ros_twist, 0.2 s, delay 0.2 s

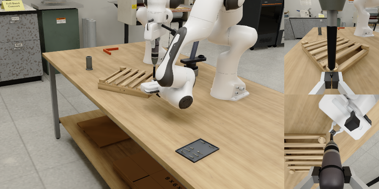R 460 261 307, 0 1 -100, 82 57 0, 35. L 462 273 120, -9 -100 0, -100 9 1, 2. Camera 1286 1488 658, -49 -79 -38, -86 52 3

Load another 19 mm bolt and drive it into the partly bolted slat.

right_twist: {linear: {x: 0.000, y: 0.000, z: -0.011}, angular: {x: 0.00, y: 0.00, z: 0.00}}
right_gripper: {position: 0.000}
left_twist: {linear: {x: 0.000, y: 0.000, z: 0.000}, angular: {x: 0.00, y: 0.00, z: 0.00}}
left_gripper: {position: 0.000}
